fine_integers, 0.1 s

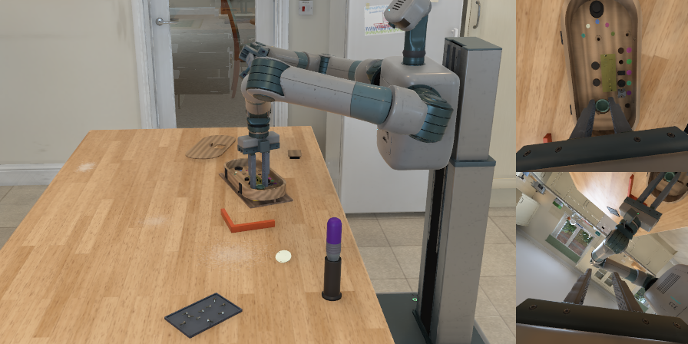R 499 -214 1151, 0 100 0, -87 0 -50, 49. L 507 -79 800, 0 0 -100, -91 -43 0, 32. Base. Camera 562 1777 1562, -3 -93 -36, -100 3 -1
49917,-21385,115085,-14110,8210,8131,4921,50726,-7900,79952,-26518,16840,2,3205,0,0,0

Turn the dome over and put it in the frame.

49915,-21368,115090,-14114,8192,8141,4921,50858,-7844,79561,-26654,16711,9,2955,20,0,0
